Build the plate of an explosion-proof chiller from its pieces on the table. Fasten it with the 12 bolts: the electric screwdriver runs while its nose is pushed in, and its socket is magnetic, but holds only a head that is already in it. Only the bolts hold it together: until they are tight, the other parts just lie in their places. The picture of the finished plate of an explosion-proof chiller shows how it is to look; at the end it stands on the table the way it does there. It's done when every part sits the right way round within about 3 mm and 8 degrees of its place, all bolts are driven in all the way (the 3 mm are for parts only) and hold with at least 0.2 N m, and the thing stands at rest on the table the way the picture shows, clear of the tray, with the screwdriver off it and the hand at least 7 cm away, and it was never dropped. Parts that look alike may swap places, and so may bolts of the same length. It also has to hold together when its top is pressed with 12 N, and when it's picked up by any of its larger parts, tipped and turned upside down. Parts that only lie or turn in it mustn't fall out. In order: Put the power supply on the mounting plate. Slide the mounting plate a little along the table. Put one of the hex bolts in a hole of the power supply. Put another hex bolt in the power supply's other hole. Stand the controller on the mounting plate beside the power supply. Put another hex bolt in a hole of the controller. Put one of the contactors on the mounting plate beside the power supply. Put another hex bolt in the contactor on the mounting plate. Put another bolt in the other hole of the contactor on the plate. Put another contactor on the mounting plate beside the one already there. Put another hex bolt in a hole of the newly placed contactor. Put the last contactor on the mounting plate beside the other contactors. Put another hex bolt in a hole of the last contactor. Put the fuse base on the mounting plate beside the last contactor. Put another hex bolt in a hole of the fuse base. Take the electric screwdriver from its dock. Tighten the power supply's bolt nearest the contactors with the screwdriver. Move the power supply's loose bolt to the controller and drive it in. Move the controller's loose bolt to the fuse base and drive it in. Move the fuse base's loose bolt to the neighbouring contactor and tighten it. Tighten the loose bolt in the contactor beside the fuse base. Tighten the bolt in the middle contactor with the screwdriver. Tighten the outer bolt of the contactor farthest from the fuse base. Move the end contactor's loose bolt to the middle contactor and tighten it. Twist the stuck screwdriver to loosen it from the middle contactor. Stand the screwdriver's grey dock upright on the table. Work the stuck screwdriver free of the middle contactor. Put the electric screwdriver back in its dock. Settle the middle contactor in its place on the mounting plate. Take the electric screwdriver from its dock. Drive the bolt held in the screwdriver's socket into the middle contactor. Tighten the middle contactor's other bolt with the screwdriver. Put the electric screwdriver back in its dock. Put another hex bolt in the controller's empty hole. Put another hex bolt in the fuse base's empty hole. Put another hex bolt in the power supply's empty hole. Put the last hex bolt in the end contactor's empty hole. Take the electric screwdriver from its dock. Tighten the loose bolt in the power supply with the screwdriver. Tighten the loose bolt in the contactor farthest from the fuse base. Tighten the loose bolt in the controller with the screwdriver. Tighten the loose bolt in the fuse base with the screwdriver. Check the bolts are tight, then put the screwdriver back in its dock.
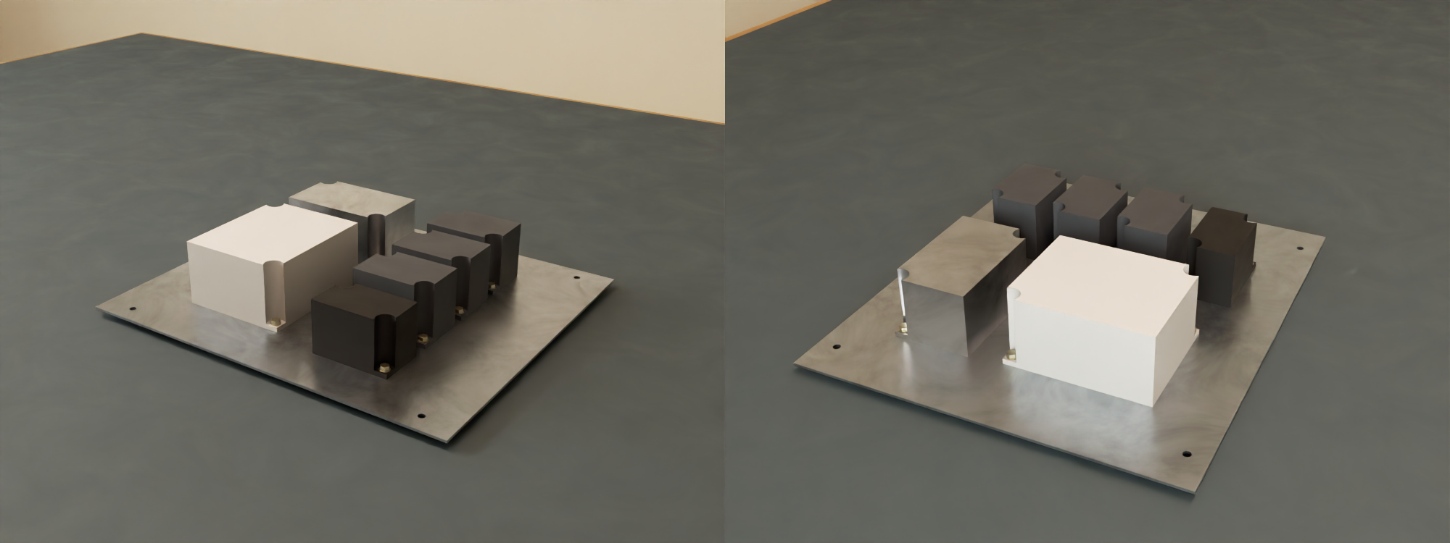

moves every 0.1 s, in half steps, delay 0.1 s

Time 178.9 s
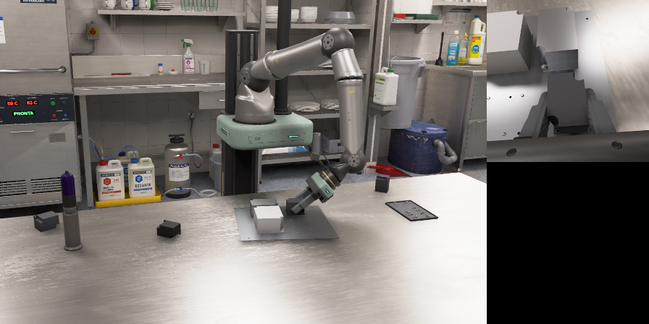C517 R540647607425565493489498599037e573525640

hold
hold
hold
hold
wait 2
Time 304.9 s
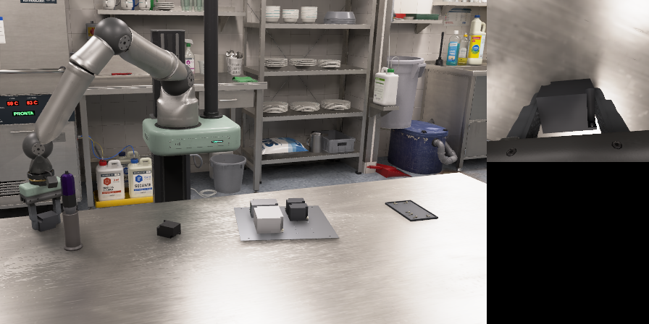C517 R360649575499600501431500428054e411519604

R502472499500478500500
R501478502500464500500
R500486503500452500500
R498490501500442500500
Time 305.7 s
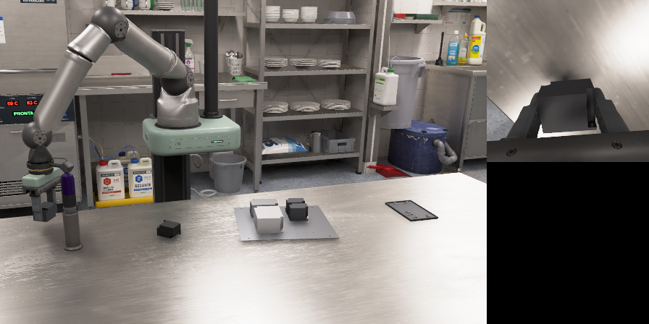C517 R361643574498600499487499401054e407513609

R498510501500452500500
R499520498500468500500
R500528497500480500500
R500528500
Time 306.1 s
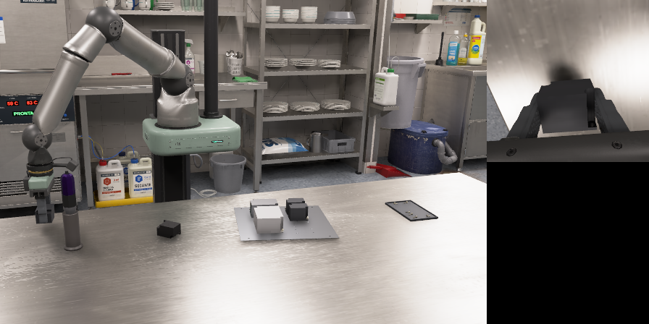C517 R362645574499600499523499403054e402514611

R501522502
R503514500
R502506499
R500502500
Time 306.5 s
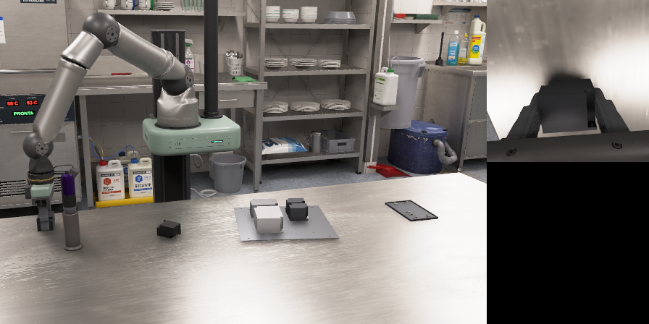C517 R362651574499600499527499404054e401517609

R500502500500500500514
R500502500500500500513
hold
hold
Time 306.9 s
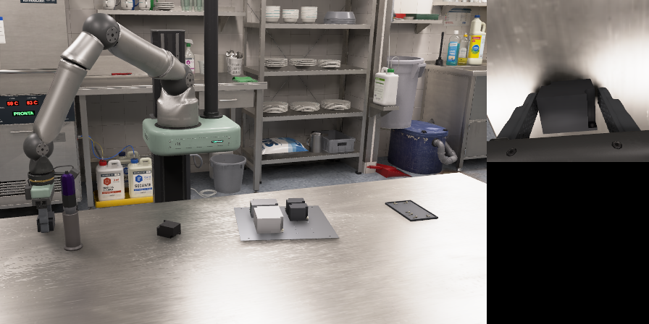C517 R362651574499600499527499404067e401518609

hold
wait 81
R498500501500500506500
R496498501498500513500
R496496498495500525500
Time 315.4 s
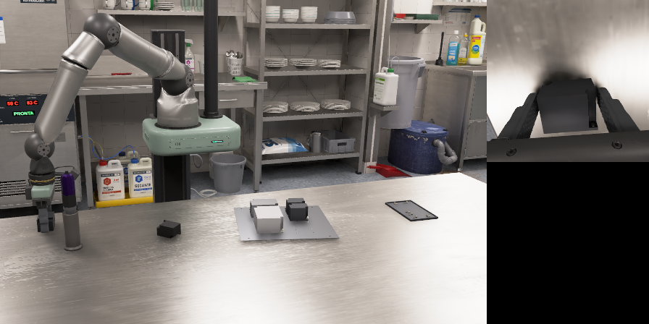C517 R362651574496600498527500404067e401517609

R492494496490500537500
R492492496487500547500
R493492498487500556500
R497496497487500553500
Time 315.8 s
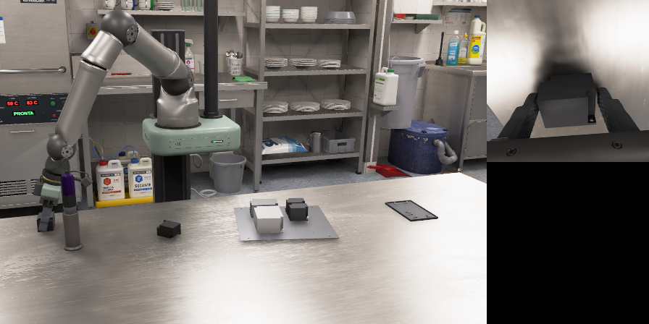C517 R360649574466594491527500404067e415515604

R500496500487500547500
R498498501491500536500
R502498499495500525500
R500498500498500513500
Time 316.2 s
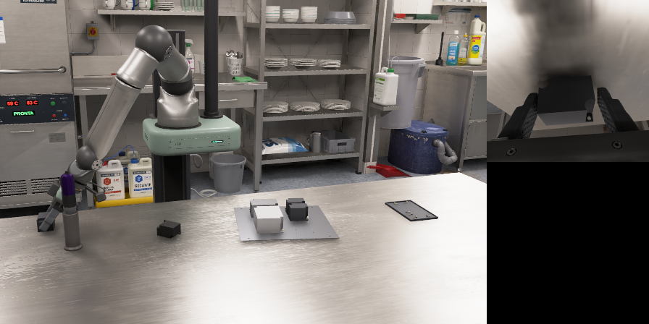C517 R361648573438577484527501404067e443527594

R500500500498500504460
R500502500500500503460
R501502502501500502460
R502500499502500499490
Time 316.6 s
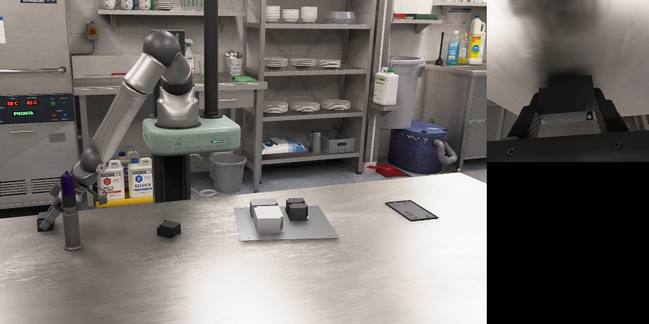C517 R361648573436575483527501404054e445528593

R502502499502500499490
R500500500500500500490
hold
hold
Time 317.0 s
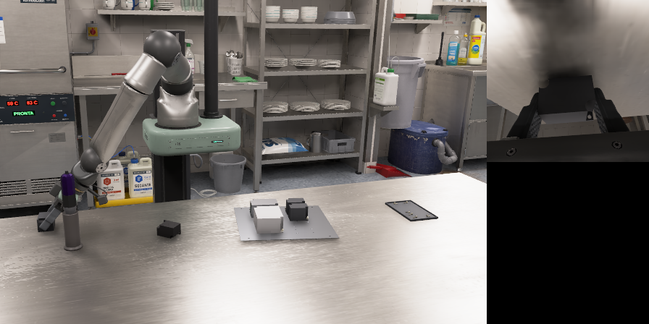C517 R361648573437575484526501404054e445528593

hold
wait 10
R500496500
R501488502
R512480498500496497500
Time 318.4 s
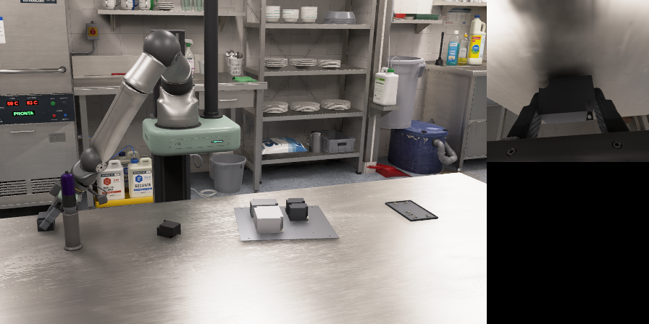C517 R361648573437576484527501404054e445528593

R527472495502490490500
R549472493506484482500
R576478488509476474500
R598484486513470468500
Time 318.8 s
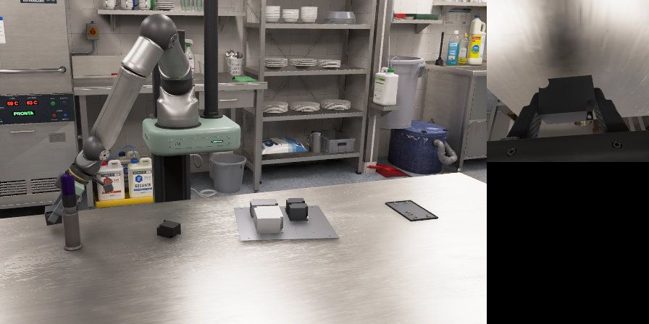C517 R372642572449584480539501408054e441513600

R609486484516468466500
R615486484520466465500
R613486488523464465500
R610486491524464467500
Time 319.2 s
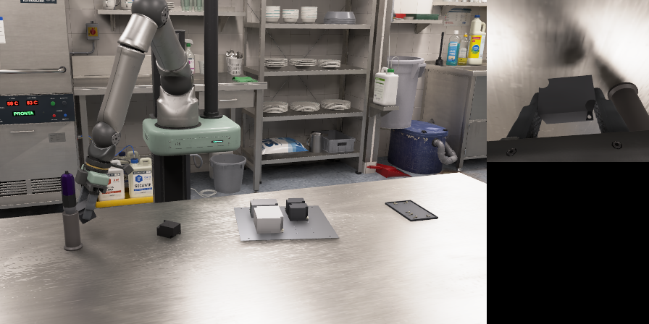C517 R394639569473595482558501419054e436503607

R610486491525464468500
R610486491528464471500
R610484491529464473500
R609484492532466476500
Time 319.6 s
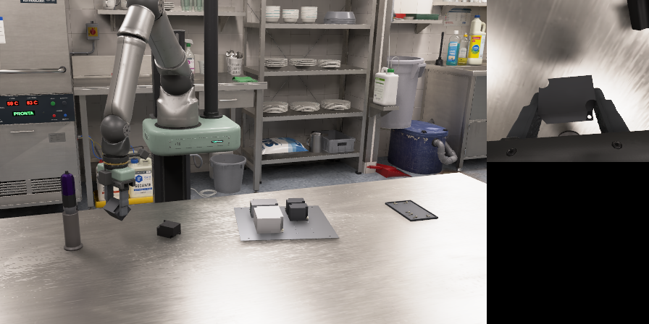C517 R418636567498600498579500438054e432499611

R609482492533466477500
R610480491536464480500
R609480492537464482500
R605482495537466485500
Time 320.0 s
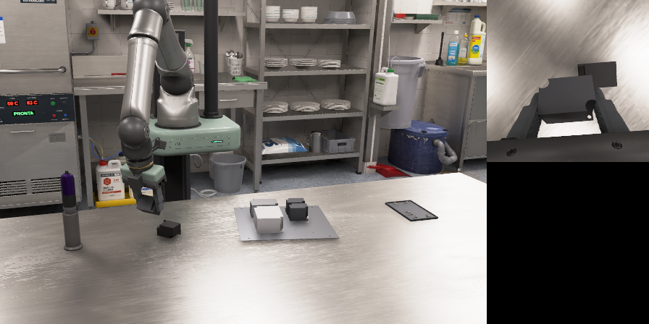C517 R446631565512595529594499465054e438505605

R604482496538466486500
R602480497539466491500
R600480497539464493500
R594480497537466495500
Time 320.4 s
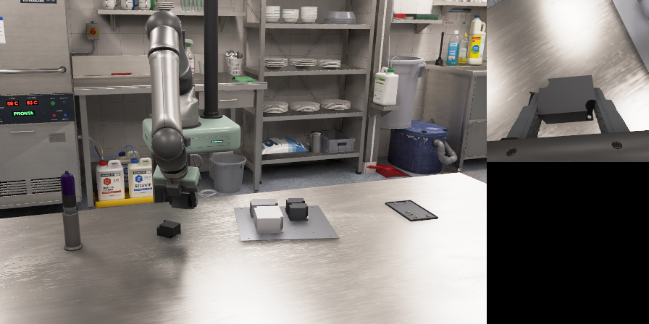C517 R466628564508583555599499487054e446515599

R586482496534470497500
R566486497528476500500
R546490498520484502500
R523494499511490501500
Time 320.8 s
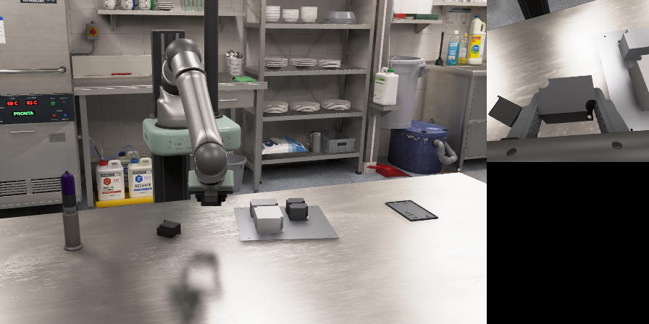C517 R483624564496568573600498508054e459533593

R507498499
hold
hold
hold
R500500500
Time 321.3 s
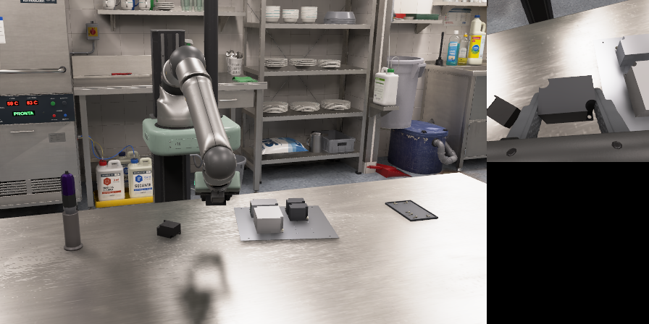C517 R485624564493566575599498511054e462538592

hold
B500504500
B500514500
B500527500
B500540500
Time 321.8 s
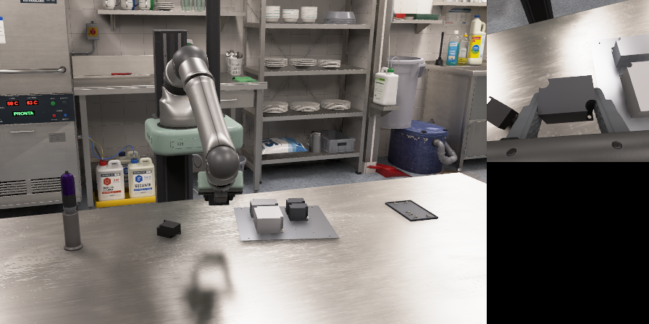C517 R488624565494566575599498511054e465538593

B500549501
B500556501
B500560501
B500562500
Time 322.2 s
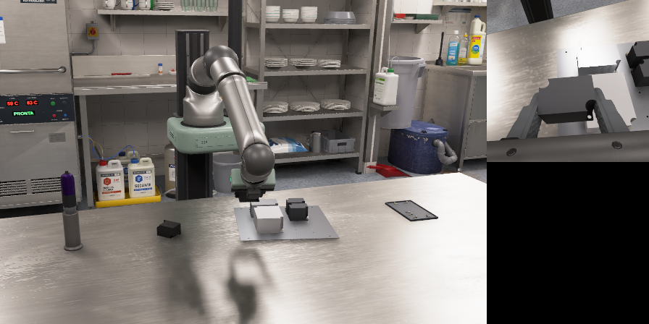C517 R510624572493566575599498511054e485538600

B500561500
B500556501
B500549501
B500540500
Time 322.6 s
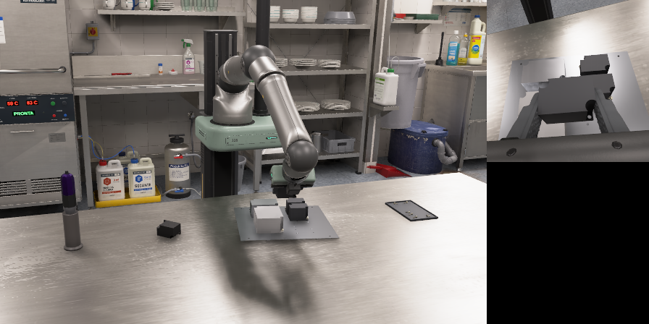C517 R536624581493566575599498511054e511538608

B500530500
B501518500
hold
hold
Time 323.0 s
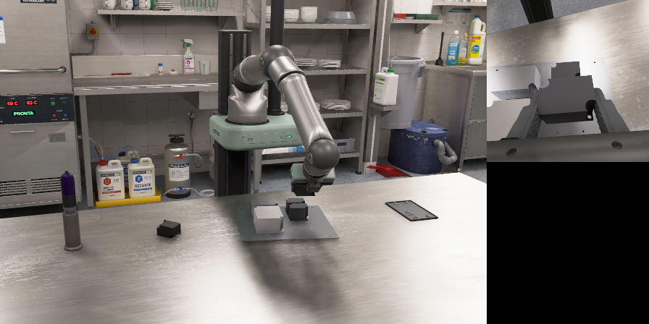C517 R547624584493566575599498511054e524537612

hold
hold
hold
hold
hold
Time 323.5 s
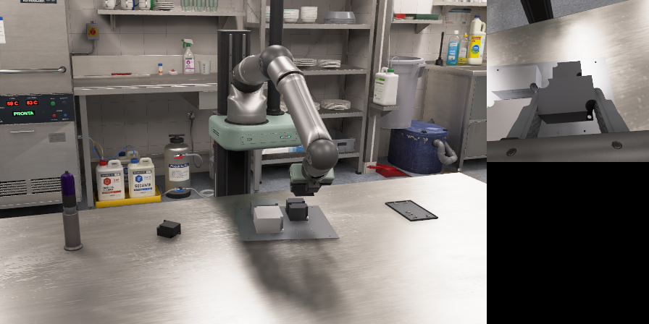C517 R546624584493566575599498511054e524538612

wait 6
R500502500
R500512500
R497524500
R497538500
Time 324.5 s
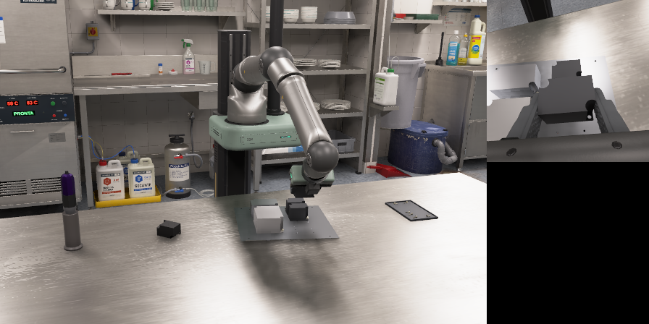C517 R546626584493566575599498511054e524538612

R499548498
R499554498
R499550498
R499542498
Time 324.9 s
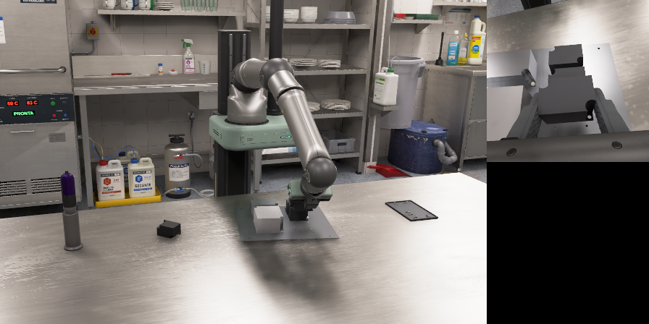C517 R546636584493565575599498511054e525546611

R499534498
R500524500500502500500
R500514500
hold
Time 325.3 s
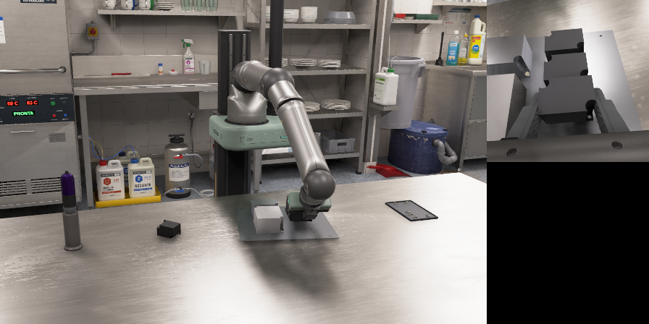C517 R546644583494565575599498510054e525554610

R500502500
hold
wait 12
R500504500
R498508501
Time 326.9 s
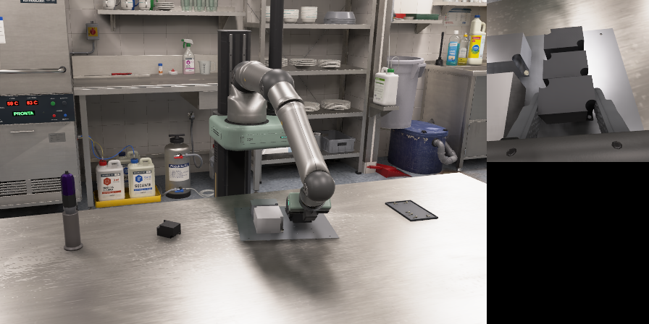C517 R546644583494566575599498510054e525554610

R498512501
R500514500
R503512500
R501508502
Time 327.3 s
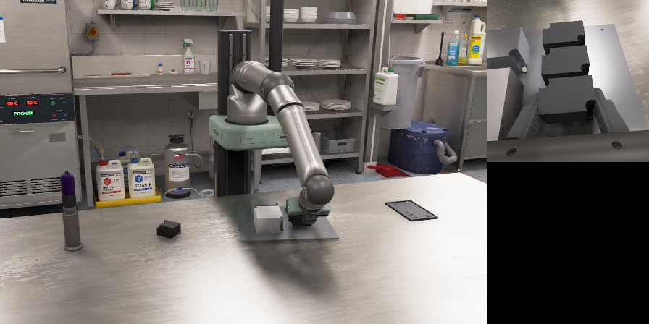C517 R546647583494565575599498510054e525556610

R502506499
hold
hold
R503504500
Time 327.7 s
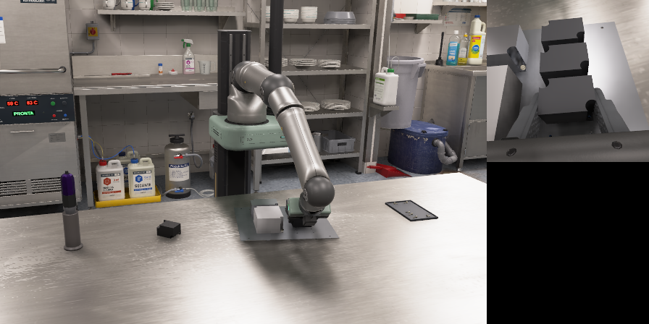C517 R546647583494565575599498510054e525558610

R503502503
R501502504
R500502503
R497502503
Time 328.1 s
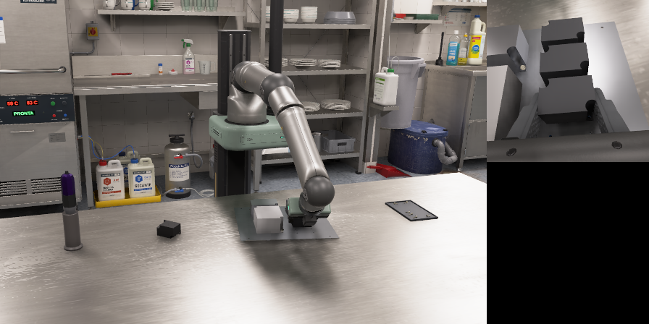C517 R546647583494566575599498510054e525557610

hold
R497502500
R500502500
hold
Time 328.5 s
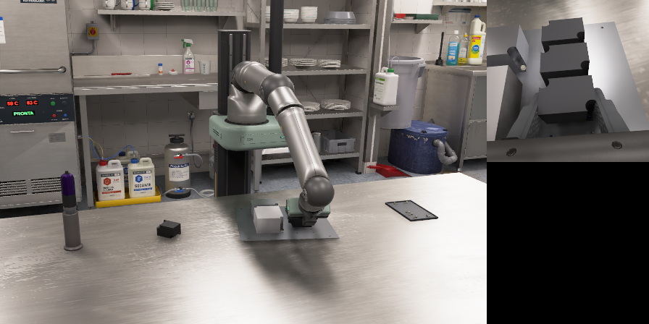C517 R546647583494565575599498510054e525557610

hold
R501502502
hold
hold
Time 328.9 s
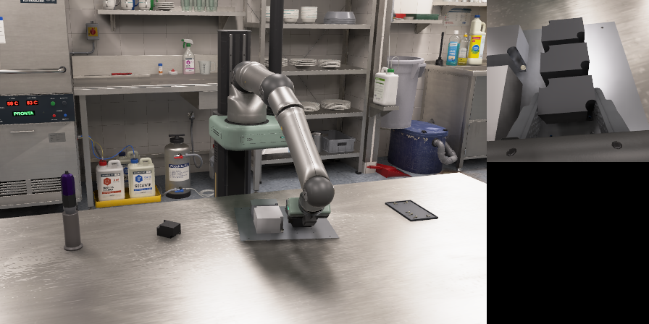C517 R546647583494565575599498510054e525557610

hold
hold
hold
hold
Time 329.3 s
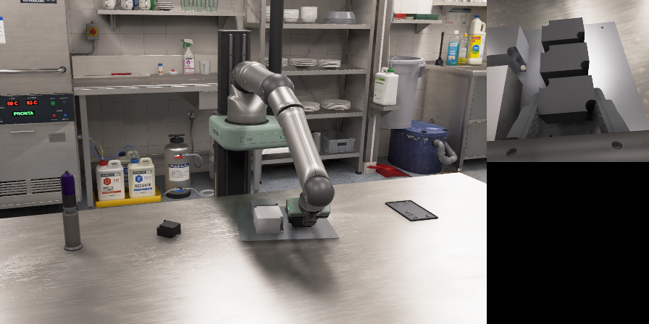C517 R546647583494565575599498510054e525557610

hold
hold
hold
hold
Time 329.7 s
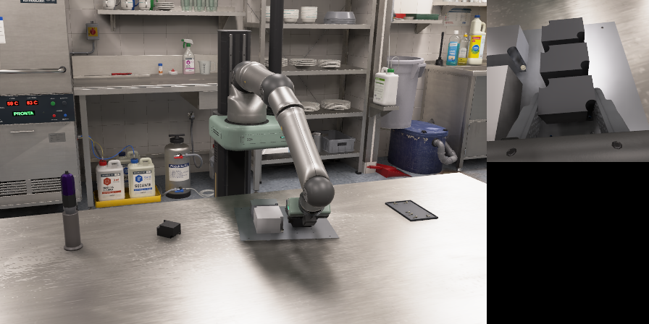C517 R546647583494565575599498510054e525557610

hold
hold
hold
hold
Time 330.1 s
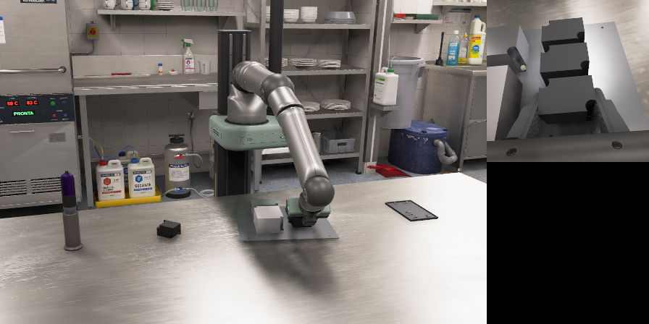C517 R546647583494565575599498510054e525557610

hold
hold
hold
hold
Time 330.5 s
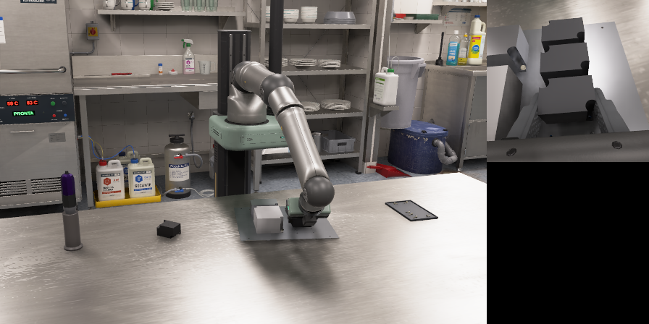C517 R546647583494565575599498510054e525557610

hold
hold
hold
hold
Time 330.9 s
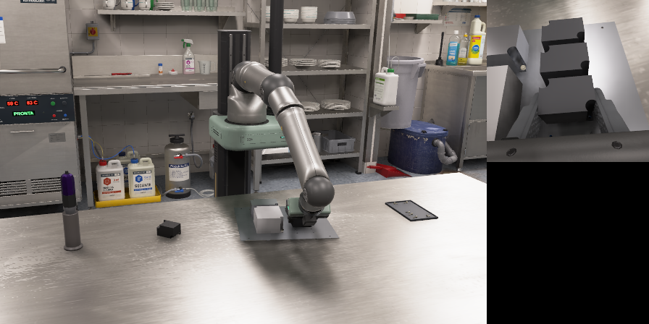C517 R546647583494565575599498510054e525557610

hold
hold
hold
hold
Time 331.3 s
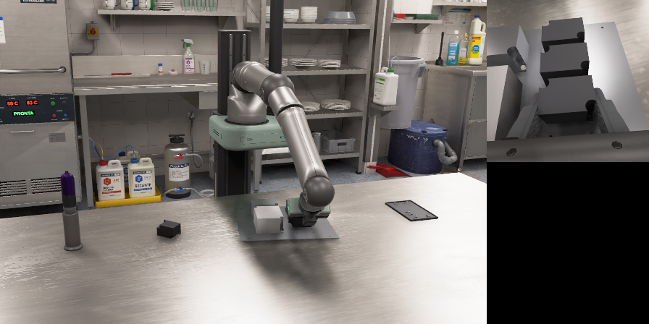C517 R546647583494565575599498510054e525557610

hold
hold
hold
hold
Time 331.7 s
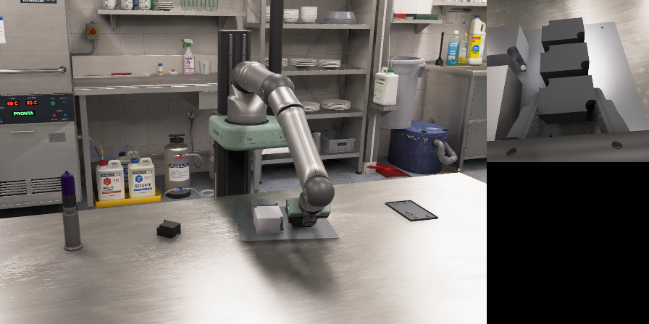C517 R546647583494565575599498510054e525557610

hold
hold
hold
hold
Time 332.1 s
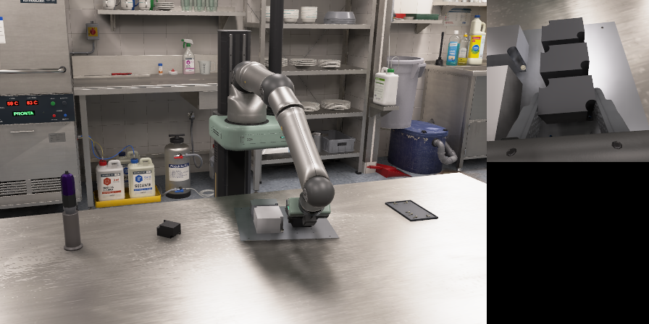C517 R546647583494565575599498510054e525557610

hold
hold
hold
hold
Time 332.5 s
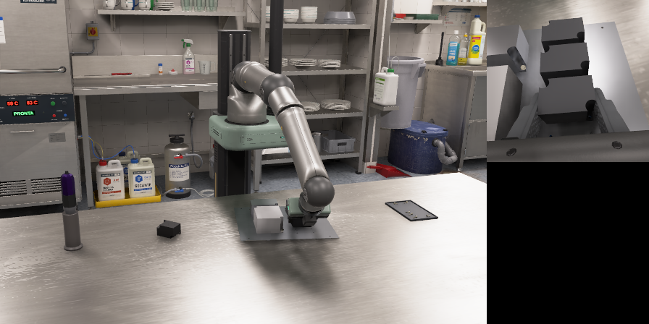C517 R546647583494565575599498510054e525557610

hold
hold
hold
hold
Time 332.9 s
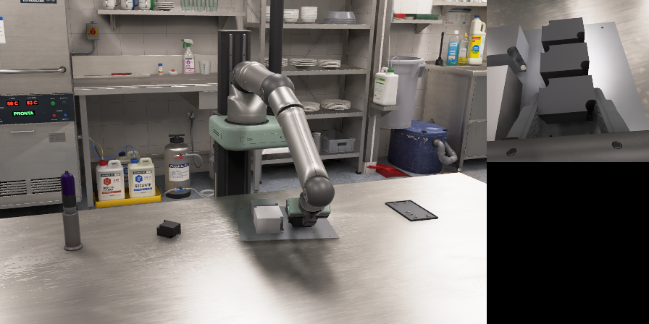C517 R546647583494565575599498510054e525557610

hold
hold
hold
hold
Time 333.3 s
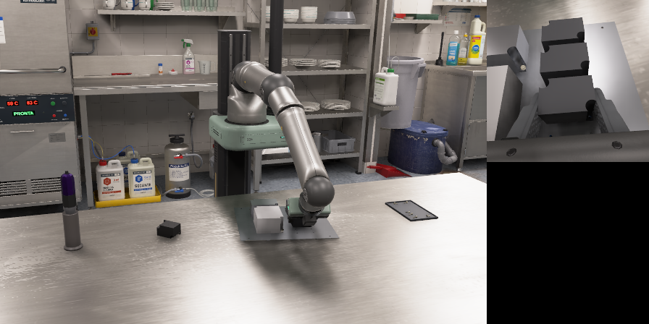C517 R546647583494565575599498510054e525557610

R501502502499500498514
R501502502499500498512
hold
hold
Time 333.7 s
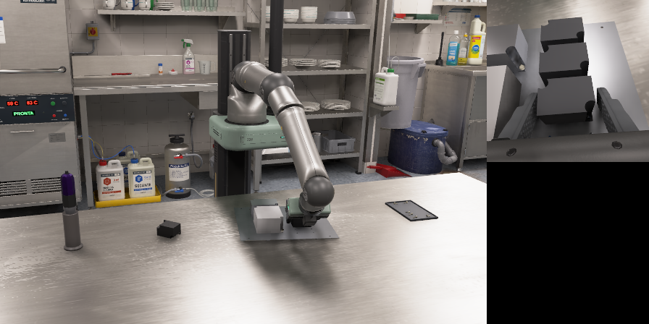C517 R546648584494566575599497510066e525557610

R499496498
R499488496
R502478493
R502464490
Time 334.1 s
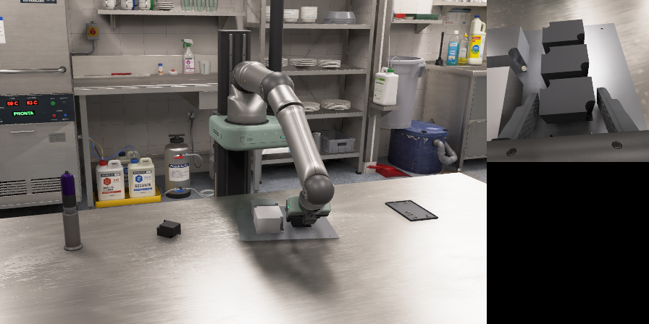C517 R546645583494566575599497510066e525555610

R507454489498500501500
R519454492496498501500
R538464499492498499500
R559482505486498499500
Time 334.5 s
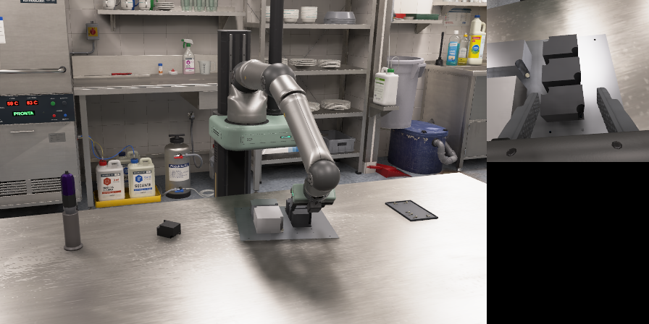C517 R549636581493568573599498511066e526550611

R574496513482498497464
R588506520479498497500
R593510523476496497500
R596514524475496498500
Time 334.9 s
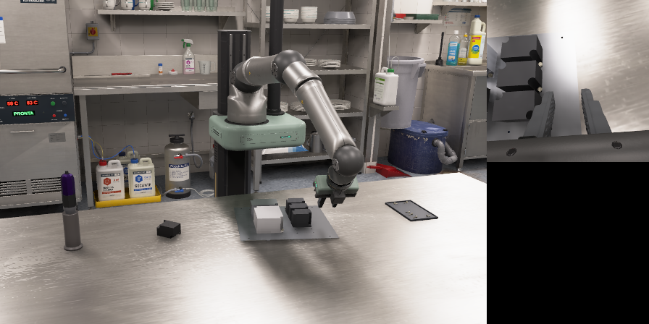C517 R567636584493578562599498513030e534541614

R595516522476498497500
R596516524476498497500
R597514522476496497500
R597512522475496495500
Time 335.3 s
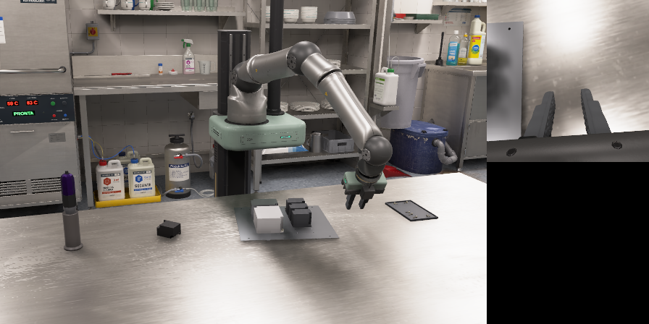C517 R588639589494588546599499516030e545535620

R595514522475496495500
R593512521476496497500
R595510519476498497500
R596508521476498494500
